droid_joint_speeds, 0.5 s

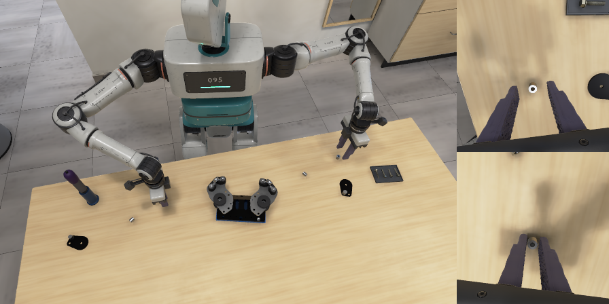R joints 84 51 -104 112 -101 75 -37, 404 -220 21, 0 0 -100, -98 -18 0, 19. L joints 94 116 -108 120 -99 78 -75, 225 519 54, -1 -1 -100, 98 18 -1, 46. Torso joints 326. Base. Camera 892 23 1114, -54 1 -84, 4 100 -1

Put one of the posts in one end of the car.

[0.03, 0.01, 0.02, 0.03, 0.03, 0.04, 0.01, 1.00, 0.00, 0.00, 0.00, 0.00, 0.00, 0.00, 0.00, 0.64, 0.000, 0.000, 0.000, 0.000]
